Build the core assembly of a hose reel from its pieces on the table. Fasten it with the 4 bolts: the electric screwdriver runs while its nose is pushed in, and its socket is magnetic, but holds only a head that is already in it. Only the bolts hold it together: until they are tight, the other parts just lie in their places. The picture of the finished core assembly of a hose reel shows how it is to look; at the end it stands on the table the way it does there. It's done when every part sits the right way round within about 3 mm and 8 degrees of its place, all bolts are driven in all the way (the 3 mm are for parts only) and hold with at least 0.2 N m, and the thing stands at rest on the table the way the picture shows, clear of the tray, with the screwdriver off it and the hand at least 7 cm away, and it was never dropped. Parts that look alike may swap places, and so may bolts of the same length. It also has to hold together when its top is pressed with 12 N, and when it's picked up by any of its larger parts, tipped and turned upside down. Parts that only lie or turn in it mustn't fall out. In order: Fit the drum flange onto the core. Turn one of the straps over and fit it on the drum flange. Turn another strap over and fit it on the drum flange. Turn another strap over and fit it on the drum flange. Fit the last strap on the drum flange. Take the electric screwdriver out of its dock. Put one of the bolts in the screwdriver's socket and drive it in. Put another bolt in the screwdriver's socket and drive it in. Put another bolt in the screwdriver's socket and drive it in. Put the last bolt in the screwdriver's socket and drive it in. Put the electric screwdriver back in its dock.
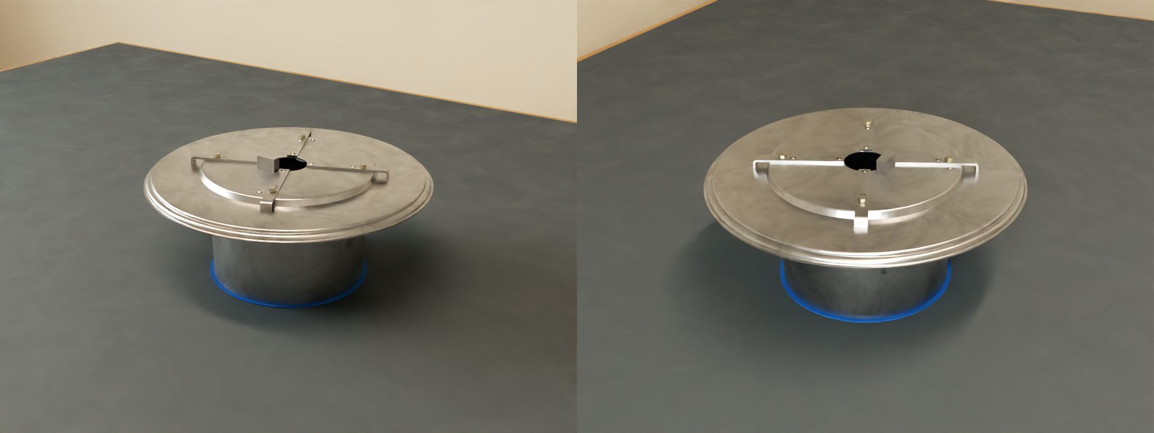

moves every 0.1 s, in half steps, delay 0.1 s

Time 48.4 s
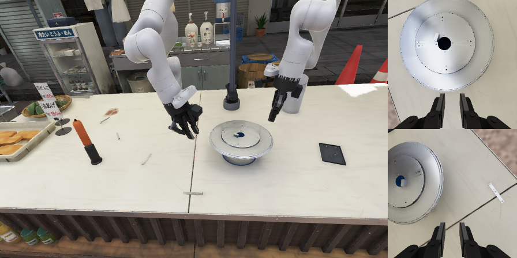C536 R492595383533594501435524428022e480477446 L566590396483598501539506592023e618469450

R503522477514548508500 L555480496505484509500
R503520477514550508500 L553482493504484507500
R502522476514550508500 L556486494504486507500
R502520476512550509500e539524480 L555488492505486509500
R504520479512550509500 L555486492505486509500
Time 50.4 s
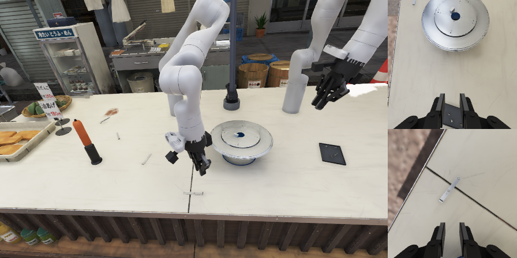C536 R495616359508600501453503588022e513506428 L601579394466594503508500600023e633465460

R504522479501548506500e533546489
R501522477501548506500e541560486
R509524479501548506500e545572486
R504530479501542506500e536566487
R501544486500534504500
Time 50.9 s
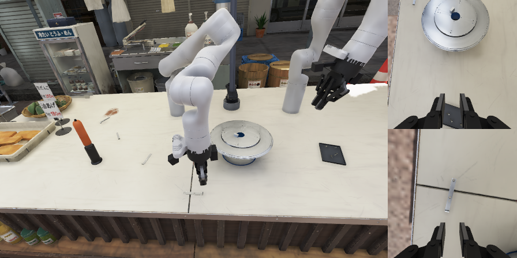C536 R496622354502600501496499600022e523521425 L601579394466594503508500600023e633465460

R498546492499522503500
R498532497
R497516499
R498508501
hold
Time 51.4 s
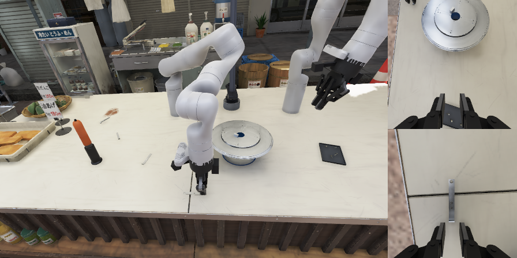C536 R496631352500600501513499599022e525529422 L601579394466594503508500600023e633465460

hold
hold
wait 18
R499506498
R499512498
R497516499
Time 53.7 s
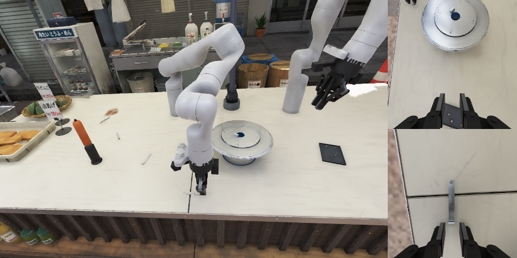C536 R496631352500600500513500599022e525530422 L601579394466594503508500600023e633465460

R499514498
R499510498
R502506499
R502502499
R500502500500500500478
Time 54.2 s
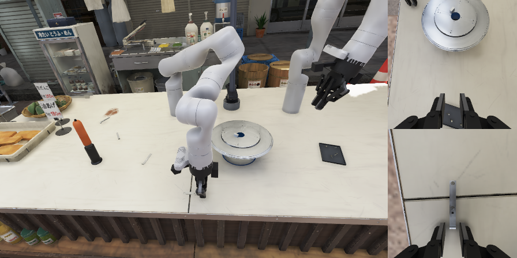C536 R495634351500600500513500599022e525531421 L601579394466594503508500600023e633465460

hold
hold
hold
hold
hold
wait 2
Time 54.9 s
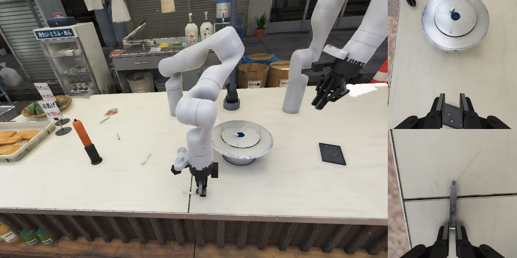C536 R495635351500600500513500599008e525531421 L601579394466594503508500600023e633465460

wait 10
R500496500 L496498500499500503500
R500486500 L484498500
R500472500502496499500e497488504 L467496498501500506500
R500458504501488497500 L443492493501500511500
R500454509499474494500e481450511 L433492492501500511500
R501454511497458490500e456422511 L432492497501502511500
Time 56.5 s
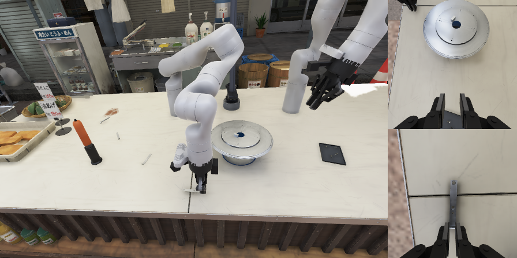C536 R495630352501600501509499600008e525529422 L594578393462592503508500600023e632465459

R501460513498448488500e436412509 L439494498501500511500
R502462515495444487500e424408511 L442492496501500511500
R501462518492444486500e416410513 L443492497501500511500
R504464519492442486500e409418514 L445492496501500511500
R502462520489442485500e400426515 L445492496501502511500
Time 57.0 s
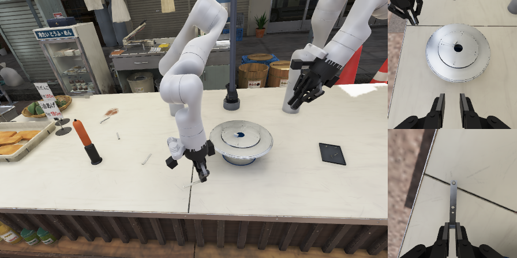C536 R496619355512599499464505593008e508506425 L577576392454588505508499600023e631466455

R504462519488440486500e397434517 L444494495500500512500
R504462519485440486500e392442517 L442496496500500512500
R503460517485440486500e392454517 L442496496501500511500
R503464517482440485500e394464516 L441494494501500511500
R502464515482442485500e396472515 L442496496501500511500
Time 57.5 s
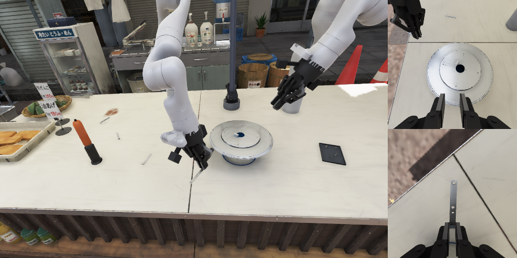C536 R497609360525597497421521558008e481490429 L562575391445584506509499600023e629468450

R504468519480444486500e398480514 L443494497501500511500
R503470521479444487500e397486517 L447490495501500511500
R502474524478444485500e397492517 L445486496500500512500
R501478527476446486500e397500517 L446488498499500510500
R504486532476448486500e397506517 L446490498500500509500
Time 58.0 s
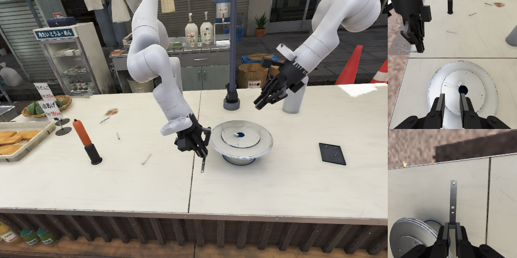C536 R498601365538593496408538505008e454485434 L547572390438578507510498600023e627470445

R508492535474448487500e396516515 L446490498501500511500
R506492536473448485500e392524515 L451494498501500511500
R506490536472448486500e390532516 L458500499500500509500
R508490539470450487500e388544513 L461502499501500506500
R508490539467450486500e386556514 L463504500500500504500
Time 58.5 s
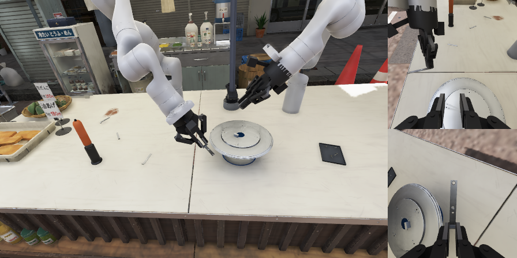C536 R499598374550586495423542452008e427489439 L533571390432573508510498599023e625472440

R505488536464450486500e394560516 L469512499
R505486536464448486500 L475518500
R505486538463448487500 L476518502
R505488538458448487500 L481518504
R505490538457452485500 L483518503
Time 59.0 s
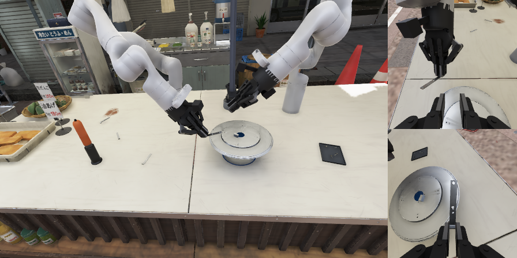C536 R501594385562578493460524412008e402502444 L525574390430571509510498599023e622474436

R503490533465460487500 L485514502
R500492525474472491500 L488508502
R501496513486484496500 L496504500
hold
hold
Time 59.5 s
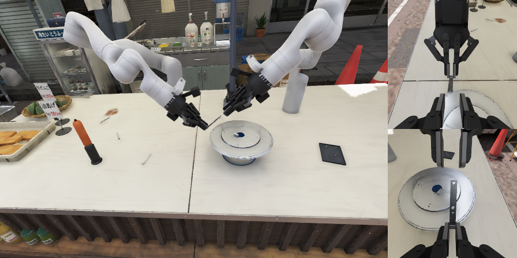C536 R501592392571570493491499400008e389513448 L522577391430571508510498599023e620476434

hold
R500500500
hold
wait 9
L496502497
L492506498
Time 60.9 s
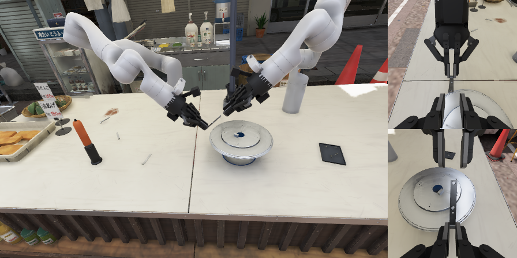C536 R501592393571570493492499400008e389513448 L522577390430571508510498599023e620476434

L487512498500502500500
L484516500
L482516501
L481516504
L488514502
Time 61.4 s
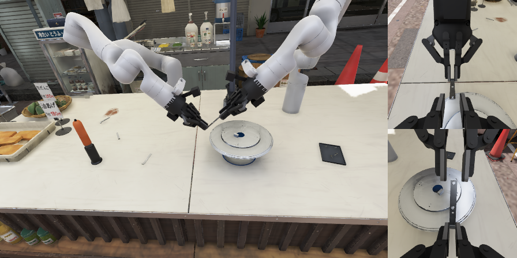C536 R501592393571570493492499400008e389513448 L518581390430571509511498599023e618478431

L492510502
hold
L498502501
L500500500500500500477
hold
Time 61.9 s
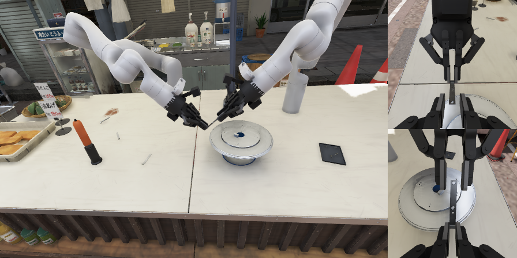C536 R501592393571570493492499400008e389513448 L516583390430571509511498599023e617479429

hold
hold
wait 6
R500500500500500500514
hold
hold
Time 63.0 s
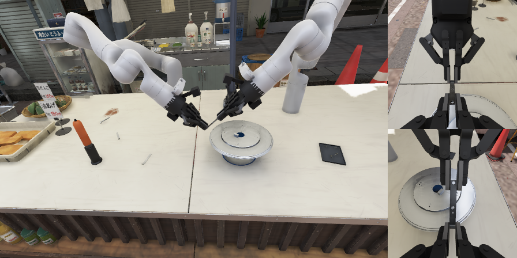C536 R501592393571570493492499400008e389513448 L516582390430571509511498599008e617479429

hold
hold
R498496501
R497492502
R494490501 L500500500509490500500
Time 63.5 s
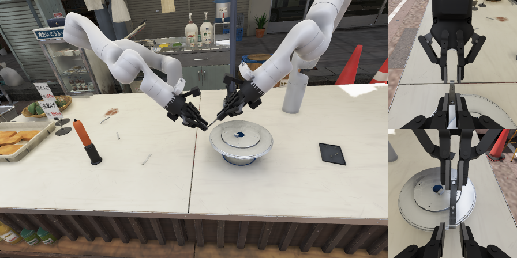C536 R501592393571570493492499400022e389513448 L516582390430571509511498599008e617479429

R492492502 L499500498521478497500
R494496501 L498500501530470497500e476496514
L498498501536464495500
R500500500 L500500500539460496500
L499500498539458496500
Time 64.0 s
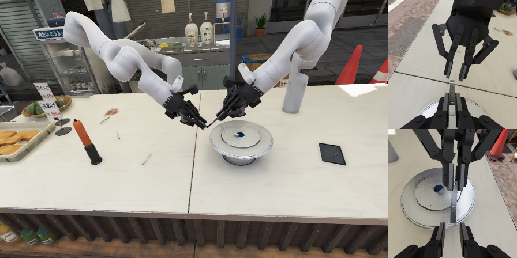C536 R500590393571570493492499400022e388512450 L516583391430571509490477597008e613478431

L500500500538460495500
L500498500538460495500
L500498500538460495500
L500502500538460495500
L498500501538462495500
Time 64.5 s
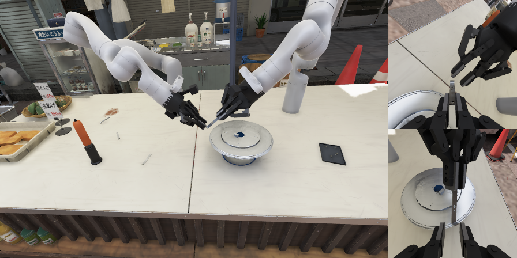C536 R500590393571570493492499400022e388512450 L516582391430571509455447572008e610477434

L500500500538460495500
L500500500539460496500
L500500500539460496500
L500500500538462495500
L498500501538462495500
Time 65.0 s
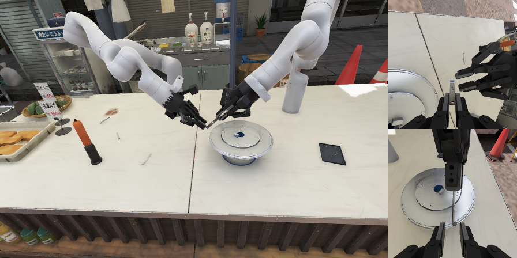C536 R500590393571570493492499400022e388512450 L516582391430571509433431528008e607477435

L500500500538460495500
L502500499538460495500
L500500500536460495500
L500500500538460495500e474500515
L498500501539462496500e461502520
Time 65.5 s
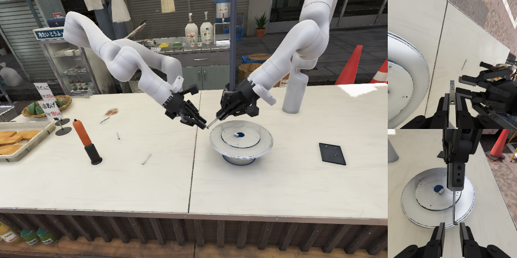C536 R500590393571570493492499400022e388512450 L516582391430571508429433477008e604477437

L499500498539462496500e457502522
L500502500538462495500e459504521
L498500501536462495500e459504521
L498500501536462495500e464504518
L500500500536462495500
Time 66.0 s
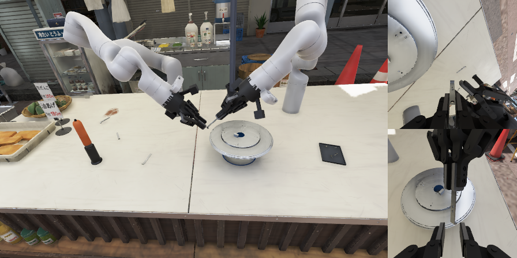C536 R500590393571570493492499400022e388512450 L516582391430571508443453433008e593478442

L500502500536462495500
L500500500536462495500
L499502503538464495500
L500500500536464495500
L501500497532466496500
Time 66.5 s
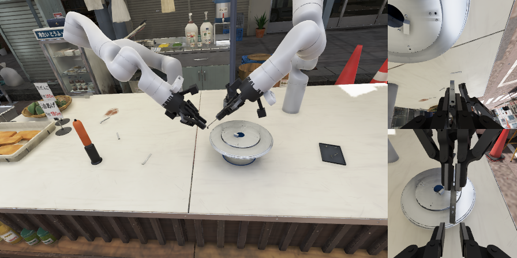C536 R500590393571570493492499400022e388512450 L515582391431572509471483406008e590478444

L500500500526474497500
L500500500513486499500
L500500500504496500500
hold
hold
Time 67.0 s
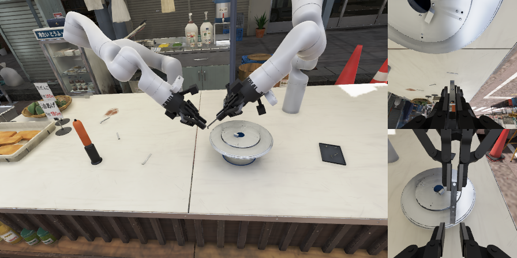C536 R500590393571570493492499400022e388512450 L515582391431572509490502401008e589478444

hold
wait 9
R503504501502504499500
R505510502503506498500
R508512502503504498500
R509510500503502498500
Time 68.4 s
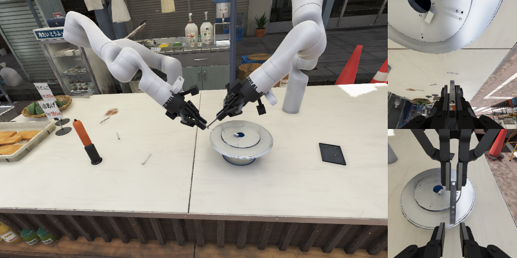C536 R501591393571570493489500401022e388512450 L515582391431572509489502401008e589478444

R507508501502502499500
R504508500
hold
hold
R500500500500500500477
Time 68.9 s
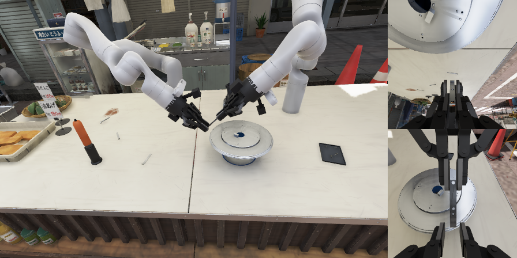C536 R502593393571570493488502401022e389513448 L515582391431572509489502401008e589478444

hold
hold
hold
hold
hold
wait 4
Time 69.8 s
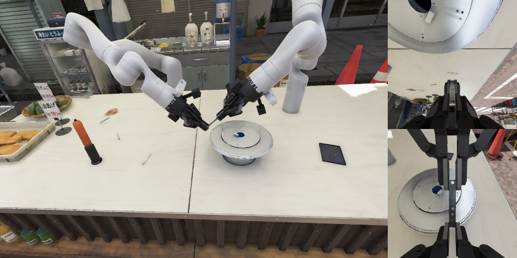C536 R502593393571570492488502401008e389513448 L516582391431572509489502401008e589478444

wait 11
L499500498500500500515
L499500498500500500514
hold
hold
L503498501
L509490500
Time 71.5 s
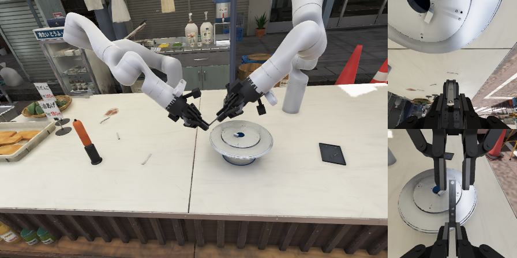C536 R502593393571570493488502401008e389513448 L515582391431572509489502401023e589479444

L523478496
L539468496
L555458496
L569446496498502501500
R504502503500500504500 L578450492490510499500e538478522
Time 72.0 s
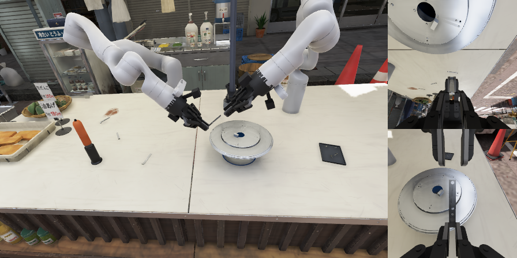C536 R502593393572570493488502401008e389513448 L523575390431572509489502401023e595475446

R509504508502502512500 L578464492477524497500
R518508520506504522500 L566482499468536495500e537486509
R524510526508506530500 L556498501461544497500e551488501
R526510529508508535500 L547508506459548496500e556488498
R526508529506510536500 L546510504459548496500e556490498
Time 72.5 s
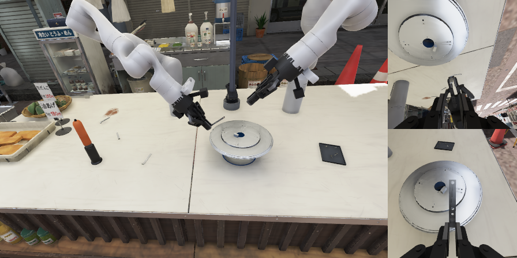C536 R506595397561579494485504401008e401500447 L542567389434575508466480408023e606470450

R527510531507510537500 L544508505459548496500e556490501
R528510533508508539500 L546510504459548496500e556492501
R527510531506508540500 L548508503459550496500e556494501
R524512526505510541500 L548506503461552497500e554496502
R523514524504510539500 L548506503461552497500e552498503
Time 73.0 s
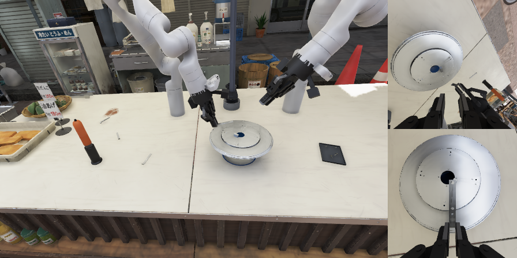C536 R513598405530595497475505403008e435480447 L554570390440580507431452446023e621468450

R518518520503510533500 L548508503460552495500e554498502
R511522515501508527500 L548508503462554494500e554500502
R506526510500504521500 L547508506462556494500e556502501
R504526507501502513500 L549510505463558496500e559506499
R502526503 L550512506463562496500e564508496
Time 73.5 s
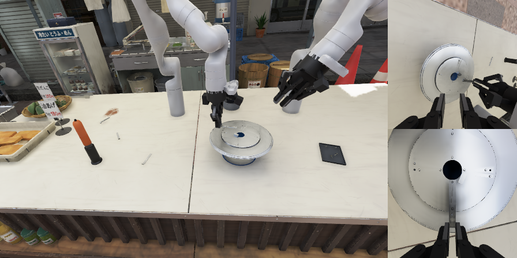C536 R517604409503600498467499406008e459478443 L567572391447584505416446505023e636468451

R499522503 L550514506462562494500e569514493
R498516501 L547512506464564493500e576518492
R500510500 L547508506467564494500e580524487
L548508503469562494500e585532484
L546510504471560493500e582536483
